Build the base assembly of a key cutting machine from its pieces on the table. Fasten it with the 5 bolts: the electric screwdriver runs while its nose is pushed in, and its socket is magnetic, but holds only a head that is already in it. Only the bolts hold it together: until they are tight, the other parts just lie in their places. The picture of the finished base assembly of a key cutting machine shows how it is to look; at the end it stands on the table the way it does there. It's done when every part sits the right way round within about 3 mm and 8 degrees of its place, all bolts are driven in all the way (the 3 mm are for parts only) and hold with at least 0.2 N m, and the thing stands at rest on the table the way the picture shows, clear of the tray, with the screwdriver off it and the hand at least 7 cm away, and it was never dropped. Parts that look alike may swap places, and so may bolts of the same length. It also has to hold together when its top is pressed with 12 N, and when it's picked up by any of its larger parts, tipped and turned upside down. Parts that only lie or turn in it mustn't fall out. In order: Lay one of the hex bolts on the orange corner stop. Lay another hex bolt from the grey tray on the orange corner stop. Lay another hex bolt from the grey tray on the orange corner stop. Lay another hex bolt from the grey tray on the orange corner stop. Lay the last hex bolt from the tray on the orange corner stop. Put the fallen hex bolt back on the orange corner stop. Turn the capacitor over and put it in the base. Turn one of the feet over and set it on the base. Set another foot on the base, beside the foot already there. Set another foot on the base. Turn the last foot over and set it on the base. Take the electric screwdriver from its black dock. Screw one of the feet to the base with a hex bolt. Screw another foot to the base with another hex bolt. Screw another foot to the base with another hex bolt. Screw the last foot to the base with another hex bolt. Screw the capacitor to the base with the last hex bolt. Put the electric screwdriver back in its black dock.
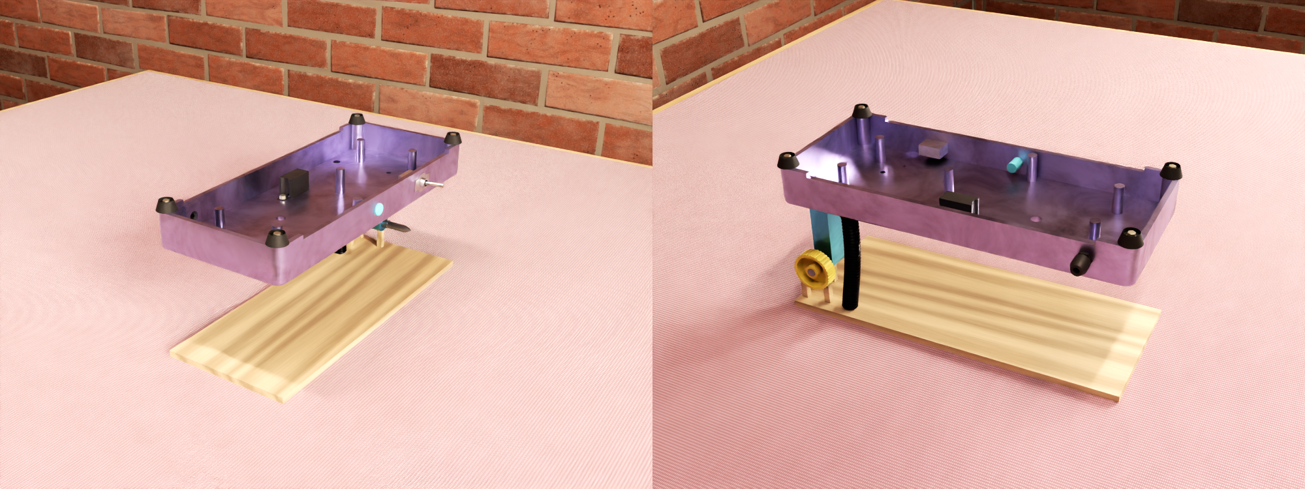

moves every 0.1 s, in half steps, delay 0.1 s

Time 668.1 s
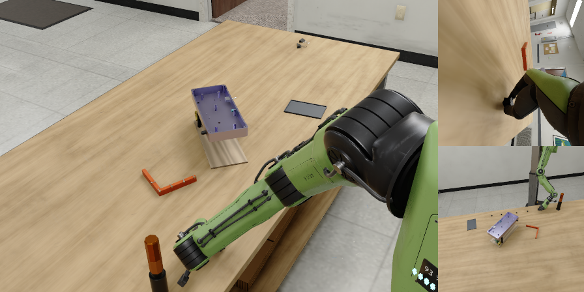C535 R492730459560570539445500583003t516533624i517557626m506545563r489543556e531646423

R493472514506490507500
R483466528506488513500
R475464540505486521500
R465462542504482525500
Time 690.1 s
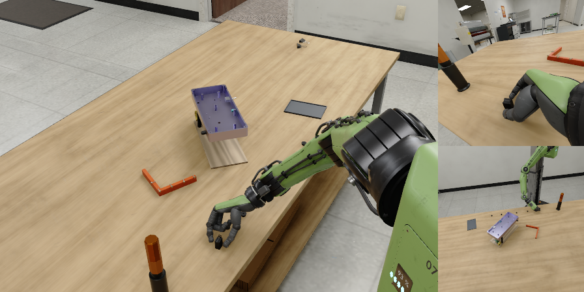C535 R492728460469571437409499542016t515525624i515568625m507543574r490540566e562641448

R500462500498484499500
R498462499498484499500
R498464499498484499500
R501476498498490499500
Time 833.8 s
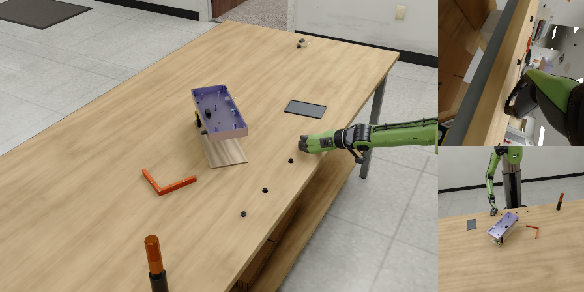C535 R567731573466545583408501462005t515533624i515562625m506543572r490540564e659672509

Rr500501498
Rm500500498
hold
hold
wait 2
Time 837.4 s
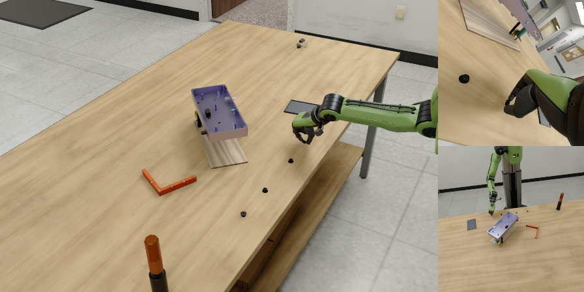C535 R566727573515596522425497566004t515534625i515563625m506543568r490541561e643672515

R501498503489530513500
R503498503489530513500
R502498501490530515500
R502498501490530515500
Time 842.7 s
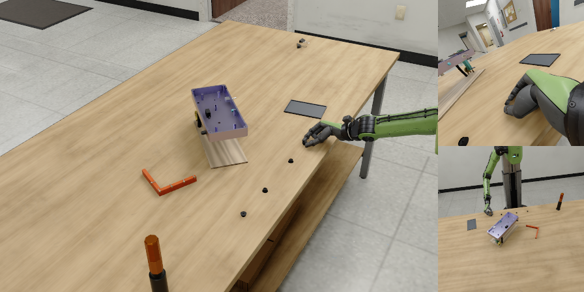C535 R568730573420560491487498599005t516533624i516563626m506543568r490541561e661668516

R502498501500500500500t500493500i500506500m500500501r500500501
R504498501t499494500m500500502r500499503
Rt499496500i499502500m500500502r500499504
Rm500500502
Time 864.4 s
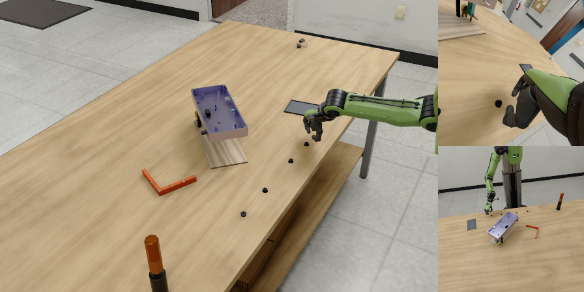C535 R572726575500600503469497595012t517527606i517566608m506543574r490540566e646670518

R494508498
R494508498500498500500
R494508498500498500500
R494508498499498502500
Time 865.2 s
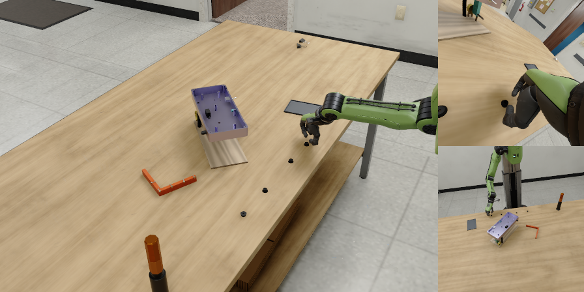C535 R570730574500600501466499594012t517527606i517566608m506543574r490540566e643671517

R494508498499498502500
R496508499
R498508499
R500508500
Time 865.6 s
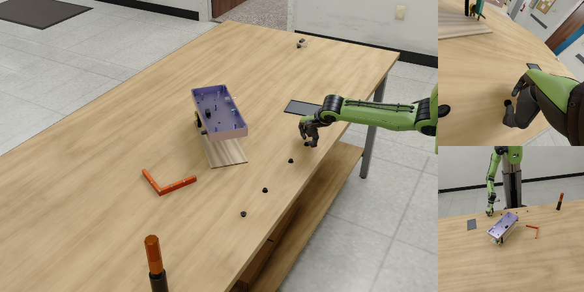C535 R569732574499600501465499594012t517527606i517566608m506543574r490540566e642671516

R500506500500498500500
R500506500
R500506500
R500504500500498500500
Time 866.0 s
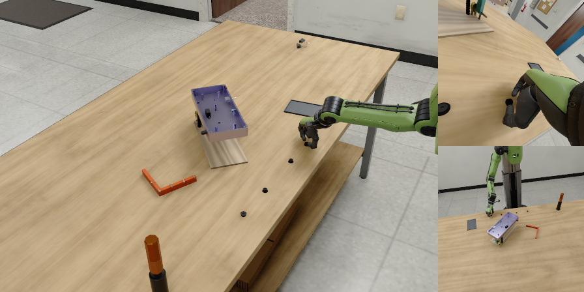C535 R569733574499600501465499594012t517527606i517566608m506543574r490540566e642671516

R500502500
R500504500
hold
R500502500
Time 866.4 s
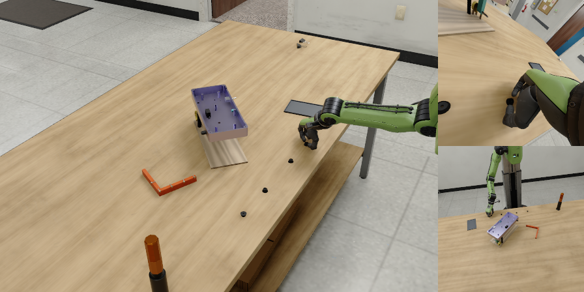C535 R569734574499600501464499593012t517527606i517566608m506543574r490540566e642671516

R500502500
R500504500
R498504499500498500500
R500504500
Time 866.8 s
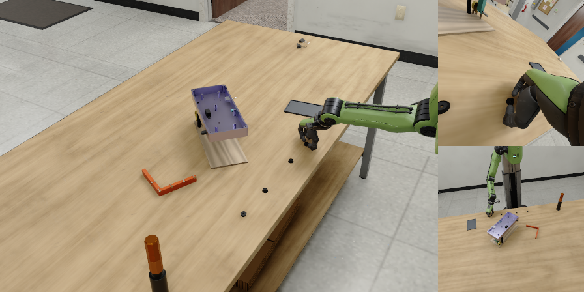C535 R569735574499600501464499593012t517527606i517566608m506543574r490540566e642671516

R501506498i500501500
R500500500
hold
hold
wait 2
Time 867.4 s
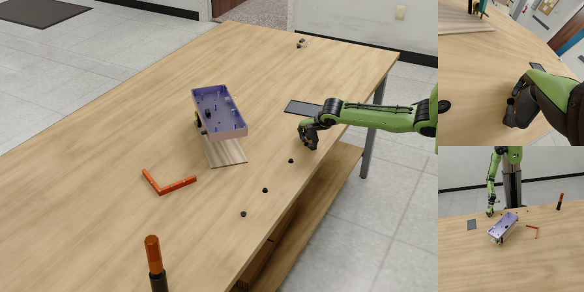C535 R569735574499600501463499593013t517527606i518567607m506543574r490540566e642671516

hold
Ri500501501
hold
hold
hold
Ri499500501
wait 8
Rt501504500i501496500
Rt501505500i501495500
Ri501495500
Ri500495500
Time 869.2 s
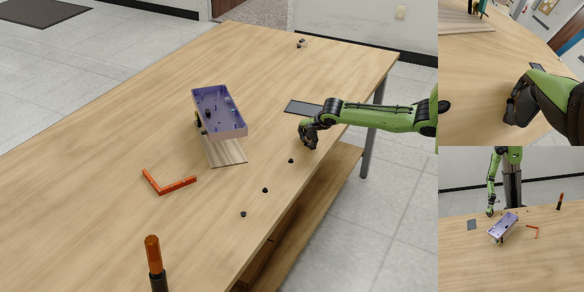C535 R569735574499600501463499593007t518531606i518562608m506543574r490540566e642671516

Rt500502500i500495500
Rt500502500i501495500
R501500498t500500499i500498499r500500499
Rt500501498i500497498m500500497r500500497
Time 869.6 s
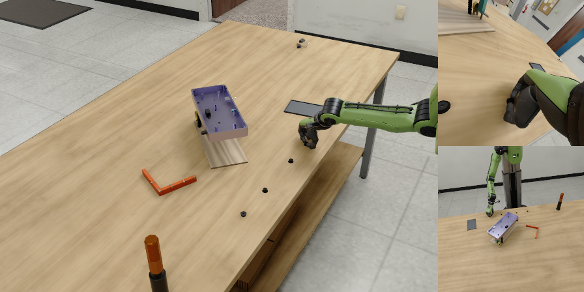C535 R569735574499600501463499593004t518532607i518559609m506543574r490540566e641671516

Ri500498498
Rt501504499i501496499m500500497r500500497
Rt500504499m500500497r500500497
Rt500503499m500500497r500500497
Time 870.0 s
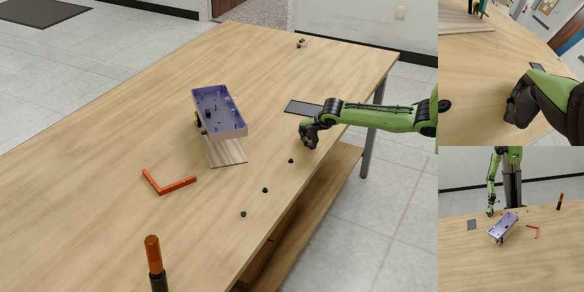C535 R569735574499600501463499593004t518532607i518559608m507543570r490541563e642672516

Rm500500497
Rm500501498r500501498
Ri500496498
hold
hold
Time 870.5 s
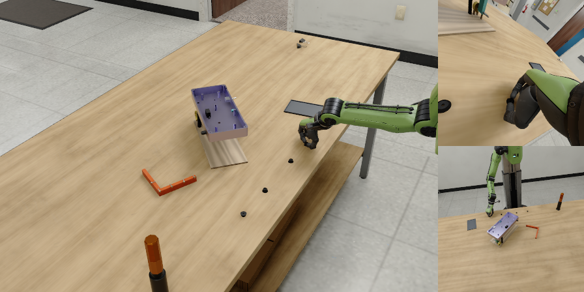C535 R569735574499600501463499593005t518532607i518559608m507544567r490541559e642671516

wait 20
R499498502
R498484506501504498500
R494464511501506498500
R488450521503508499500
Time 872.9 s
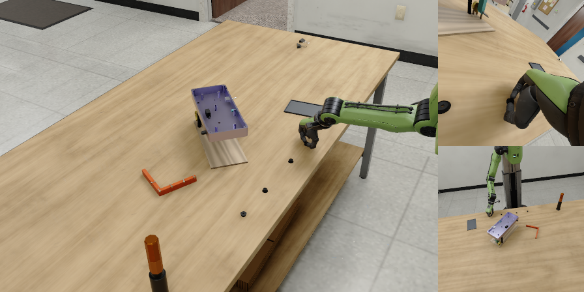C535 R569733574499600501464499593005t518532607i518559608m507544567r490542559e642671516

R481444534503510499500
R475438544503514499500
R470432551503514499500
R472430552501514498500
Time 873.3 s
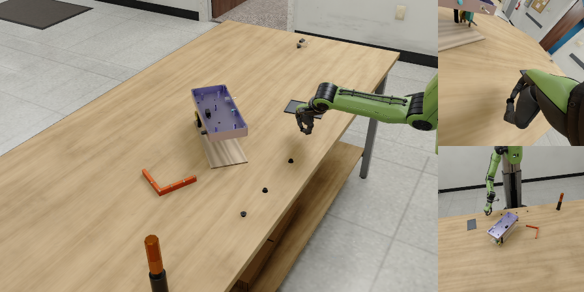C535 R565721581500600503472497596005t518532607i518559608m507544567r490542559e636668521

R476428549501516498500
R480430548500516500500
R484434543500514500500
R487440536500512500500
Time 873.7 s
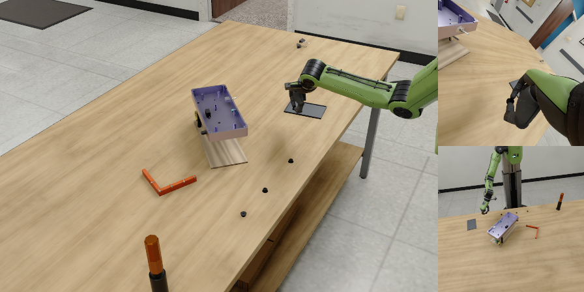C535 R559706592501600503483497599004t518532607i518559608m507544567r490542559e626662528

R489446530500510500500
R493456525499508502500
R494466517499508502500
R497480509
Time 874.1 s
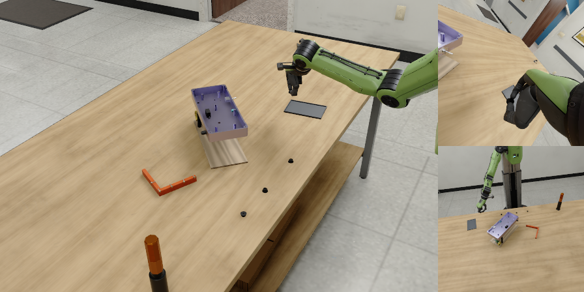C535 R556695598501600502490498599004t518532607i518559608m507544567r490542559e619657533

hold
hold
hold
hold
hold
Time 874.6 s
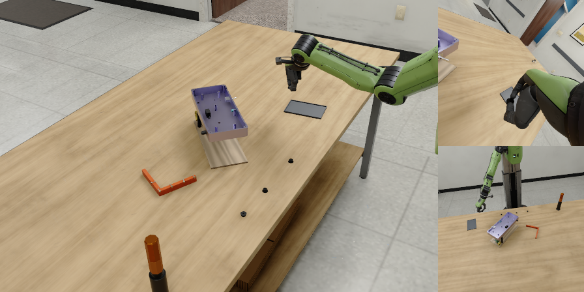C535 R556692600500600502493498600004t518532607i518559608m507544567r490542559e618655534

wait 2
B507500500
B519500500
B532500502
R487506500 B543500504
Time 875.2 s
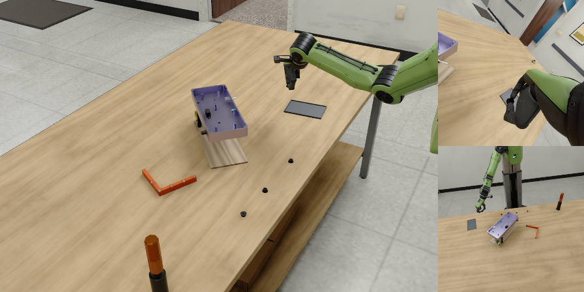C535 R553691603500600502494498600004t518532607i518559608m507544567r490542559e615655536

R488504498498498499500 B553500504
Ri501495497 B559501503
B562501502
R502500501 B561500500
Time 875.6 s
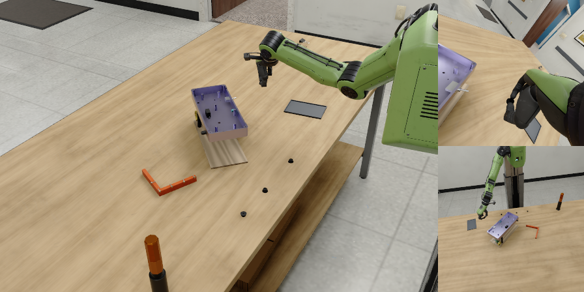C535 R528692611500600502492498600004t518532607i518559608m507544567r490542559e594655544

R507500505500502500500 B557500499
B551500500
B542500501
B531500500
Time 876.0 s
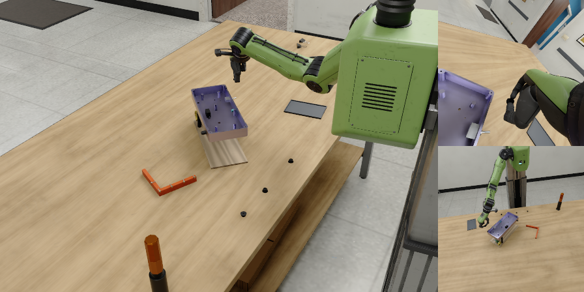C535 R507692621501600502493498600004t518532607i518559608m507544567r490542559e571655554

B518500500
hold
hold
R505496498i501496498
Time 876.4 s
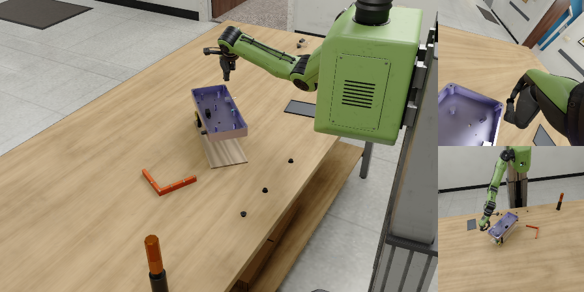C535 R500692624501600502493498600004t518532607i518559608m507544567r490542559e562655558

R503500499
R499502502500500500500
hold
R501498498
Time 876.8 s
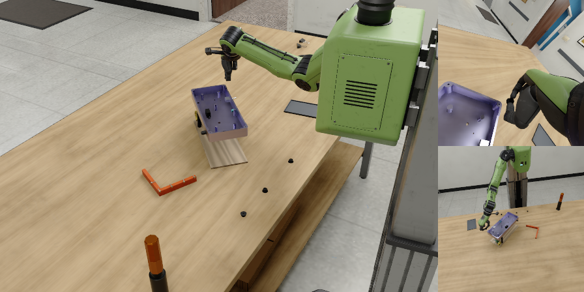C535 R501692624501600502493498600004t518532607i518559608m507544567r490542559e563655557

R499498497
hold
hold
hold
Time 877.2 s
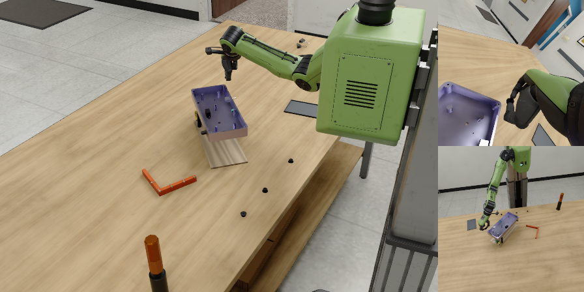C535 R501692624500600502493498600004t518532607i518559608m507544567r490542559e563655557

hold
hold
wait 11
Rt501503498
hold
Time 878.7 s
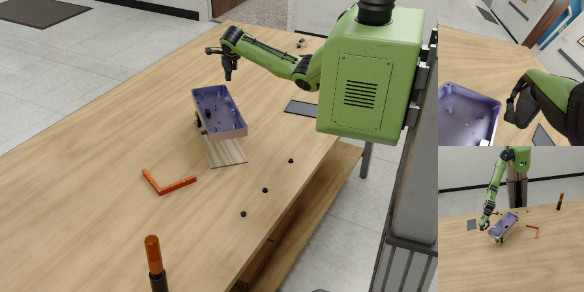C535 R501692624500600502493498600004t518532607i518559608m507544567r490542559e563655557

hold
hold
hold
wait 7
Rt499503498
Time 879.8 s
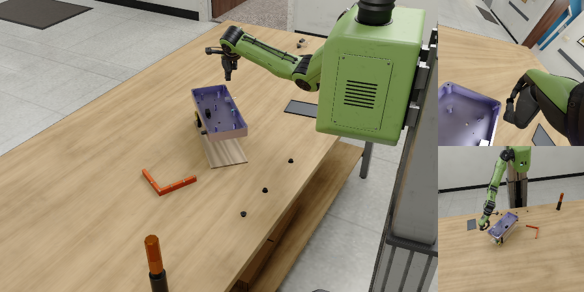C535 R501692624500600502493498600004t519532607i518559608m507544567r490542559e563655557

hold
hold
hold
hold
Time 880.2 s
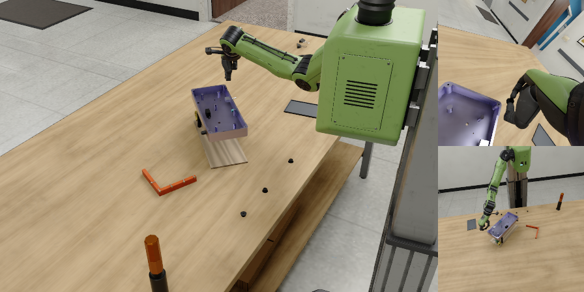C535 R501692624500600502493498600004t518532607i518559608m507544567r490542559e563655557

hold
hold
Rt501503498
hold
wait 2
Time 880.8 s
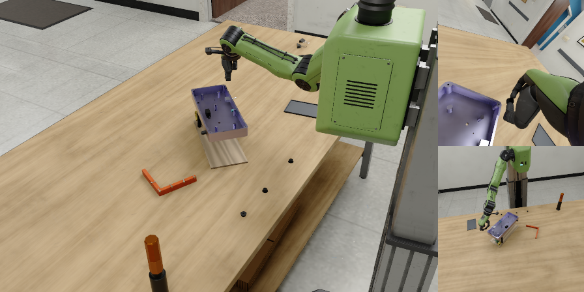C535 R501692624500600502493498600004t518532607i518559608m507544567r490542559e563655557

Rt500503498
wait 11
Rt499503498
hold
hold
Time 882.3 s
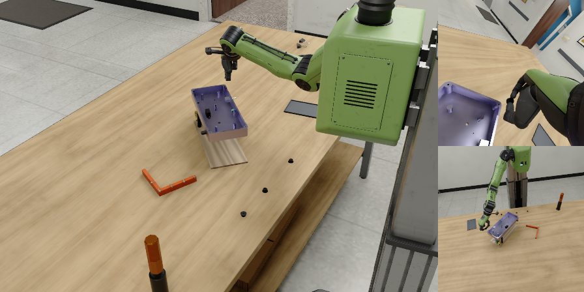C535 R501692624500600502493498600004t518532607i518559608m507544567r490542559e563655557

hold
hold
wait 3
R494508498500498500500
R489518496499494502500
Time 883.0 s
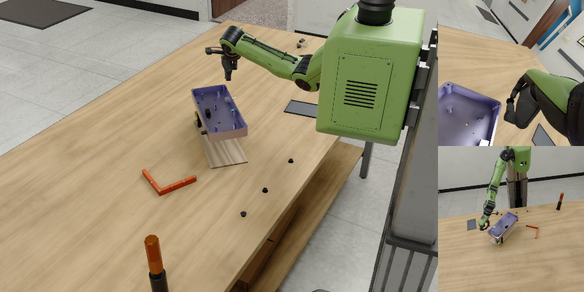C535 R501692624500600502493498600004t518532607i518559608m507544567r490542559e563655557

R484524496499494502500t501503498
R486524497497494501500
R491518497
R497514497500496500500
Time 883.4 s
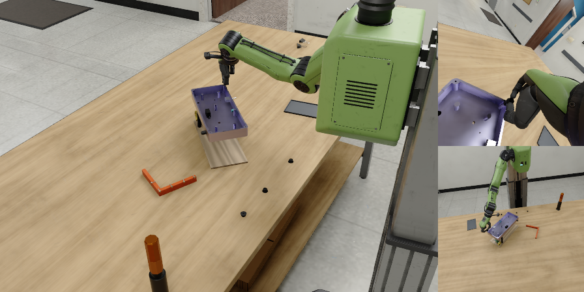C535 R498697623500600501489499599004t518532607i518559608m507544567r490542559e561656556

R500508500
hold
R500500500
hold
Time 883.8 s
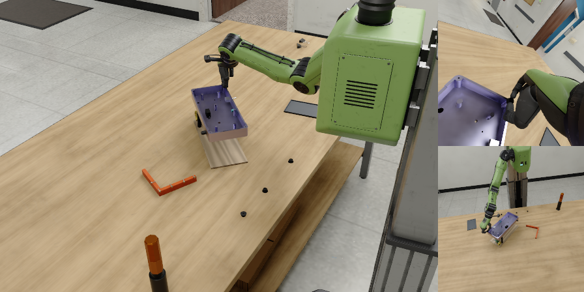C535 R498699623500600501487499599004t518532607i518559608m507544567r490542559e561656556

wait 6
R500502500
hold
R498504499
hold
Rt500502499
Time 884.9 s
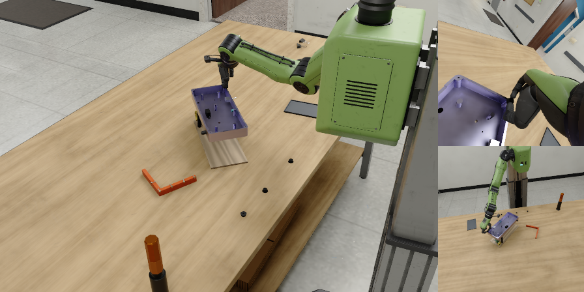C535 R498699623499600501487499599004t518532607i518559608m507544567r490542559e561657556

hold
hold
hold
hold
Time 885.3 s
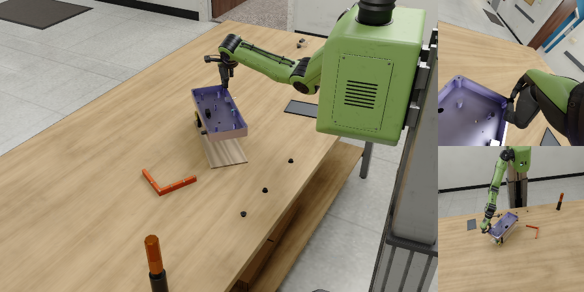C535 R498699623499600501487499599004t518532607i518559608m507544567r490542559e561656555

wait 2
R501504498
Rt500502499
Rt500501500i500498500
Rt500499500i500501500
Rt500497501i500502500
Rt500496500i500504500
Rt500495501i500505500
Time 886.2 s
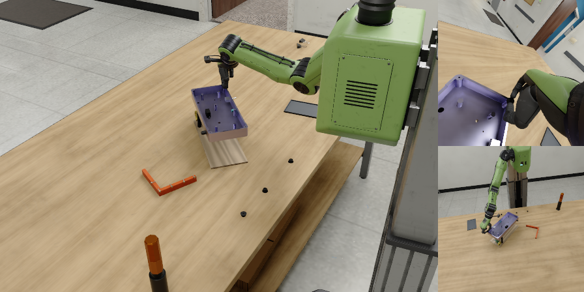C535 R498699623499600501487499599006t518532606i518560608m507544567r490542559e561657555

Rt500498500i499504500m500500502r500499502
Rt500499500
hold
hold
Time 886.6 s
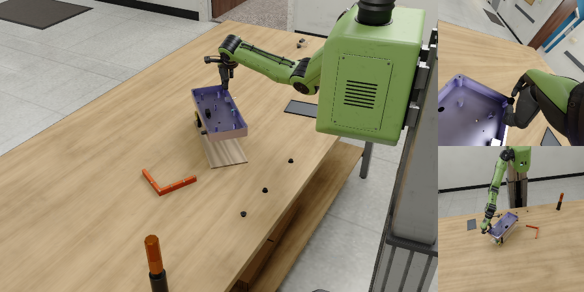C535 R498700623499600501487499599012t518528607i517566608m507544568r490541561e561657555

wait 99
R500496500i500501500m500500502r500500501
R504482500t499499500m500499504r500500503
R514470497503502497500m500499504r500500504
R533478491508500496500m500500503
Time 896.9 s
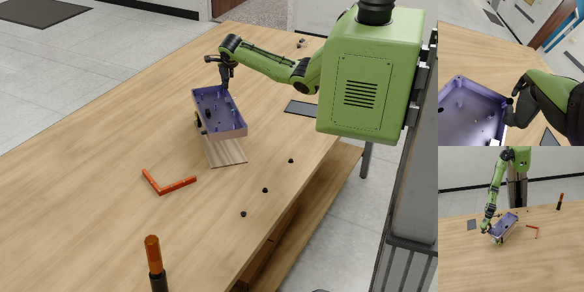C535 R498698623500600501488499599012t518528607i517566608m507544571r490541562e561657556

R552490485513496494500r500500502
R566498471515492493500
R569502457515488493500m500500501
R564510447514484492500
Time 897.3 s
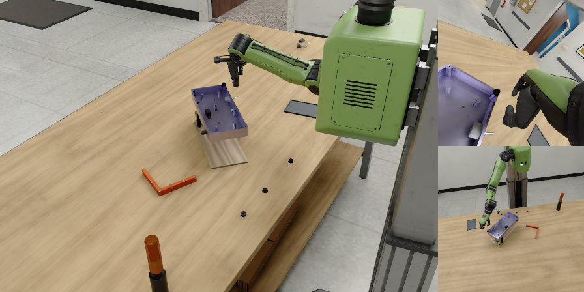C535 R509695620503599510485490598013t517527607i517567608m507544573r490540566e575659556

R561516439510480491500
R555528433507476492500
R548538428503472493500
R542544426500470494500
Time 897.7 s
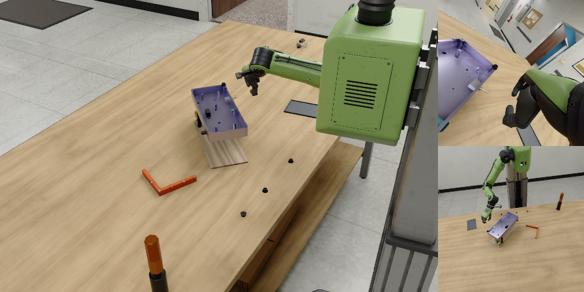C535 R523698607507598520469483594013t517527607i517567608m507543574r490540566e598660553

R538550427497470497500
R537554429493472497500
R539554429493472497500
R540552427490472498500
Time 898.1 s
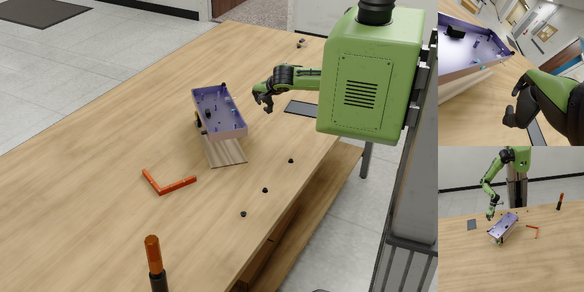C535 R532708592506598520449486585013t517527607i517567608m507543574r490540566e615657549

R540548427489474500500
R542544428487476500500
R544540429487478501500
R544534429487478501500
